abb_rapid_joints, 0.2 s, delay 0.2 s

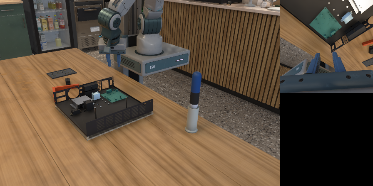R joints 21 32 -47 116 13 63 -38, 219 -326 936, -31 24 -92, -61 -79 0, 31. Torso joints 506. Base. Camera 1146 -868 1304, -72 54 -43, 59 80 0
MoveAbsJ [21.2,32.2,-47.0,116.1,12.8,62.6,-38.4], vmax, fine, tool0;
g_MoveTo 30.9;
Set_torso [505.6];
Set_base [0.0,0.0,0.0];

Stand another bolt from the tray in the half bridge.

MoveAbsJ [34.7,38.9,-49.0,115.9,13.5,63.1,-44.0], vmax, fine, tool0;
g_MoveTo 26.9;
Set_base [0.0,-0.1,0.0];
